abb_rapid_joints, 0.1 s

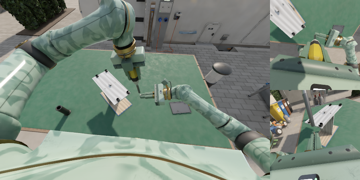R joints 27 37 -50 106 116 -54 -53, 371 -11 222, 0 94 -33, 100 0 1, 2. L joints 83 25 -68 115 130 -121 130, 373 34 381, 1 -21 -98, 1 -98 21, 33. Torso joints 413. Base. Head 5 57. Camera 112 7 677, 54 5 -84, 9 -100 0
T_ROB_R: MoveAbsJ [27.5,37.1,-49.9,106.0,115.7,-53.6,-52.5], vmax, fine, tool0;
T_ROB_R: g_MoveTo 1.8;
T_ROB_L: MoveAbsJ [83.3,24.7,-68.4,115.4,130.0,-120.8,130.5], vmax, fine, tool0;
T_ROB_L: g_MoveTo 32.7;
Set_torso [413.2];
Set_base [0.0,0.0,0.0];
Set_head [5.4,56.8];

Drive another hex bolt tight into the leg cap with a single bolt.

T_ROB_R: g_MoveTo 0.4;
T_ROB_L: MoveAbsJ [81.7,24.4,-69.1,116.1,127.6,-119.9,130.4], vmax, fine, tool0;
T_ROB_L: g_MoveTo 0.0;
Set_base [0.0,-0.1,0.0];
